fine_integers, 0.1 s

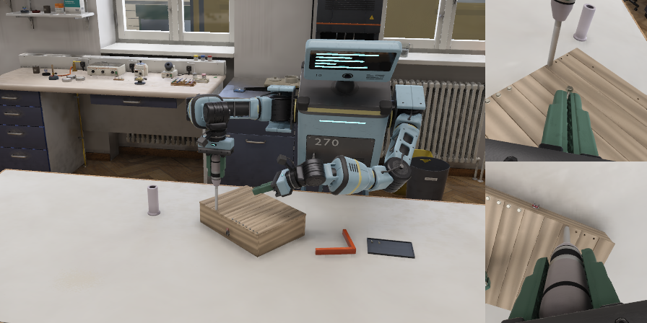R 514 -412 984, 3 0 -100, -9 -100 0, 32. L 498 -276 922, -8 -90 -43, -100 8 1, 2. Base. Camera 2054 -68 1643, -92 -15 -37, -17 99 1
51447,-41249,98366,31364,-1411,470,3219,49803,-27590,92185,14526,-15699,9094,177,0,0,0

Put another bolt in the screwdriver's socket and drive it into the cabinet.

51456,-41255,97984,31381,-1410,443,0,49838,-27610,92159,14531,-15701,9086,0,0,0,0
